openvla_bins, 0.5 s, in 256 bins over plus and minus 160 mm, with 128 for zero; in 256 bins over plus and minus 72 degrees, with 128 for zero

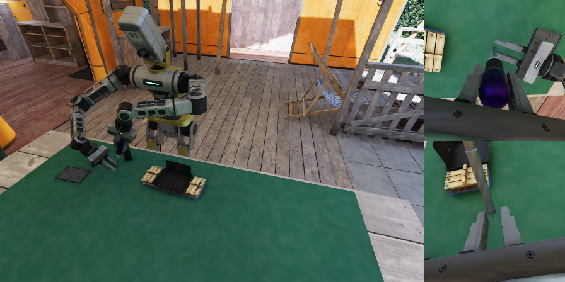R -489 134 1105, 78 61 17, -26 56 -79, 20. L -422 27 1009, -37 70 61, -91 -42 -7, 35. Base. Camera 852, 2 -81 -59

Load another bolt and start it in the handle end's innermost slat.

111 116 124 133 131 130 47 141 114 113 127 129 127 0 128 128 128
